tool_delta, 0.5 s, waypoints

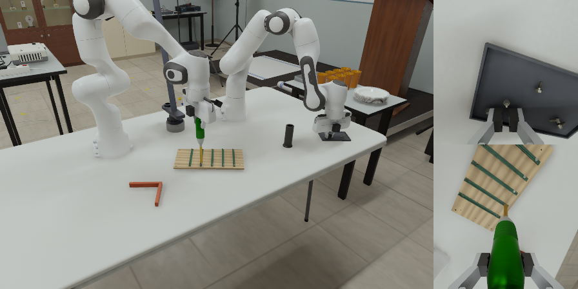R -70 565 1179, 0 100 -1, 55 -1 -83, 36. L 583 767 1452, 0 100 0, 95 0 30, 7. Camera 786, 0 49 87, 100 0 0

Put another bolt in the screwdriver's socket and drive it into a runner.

R500499507500499500464 L500500502500500500501
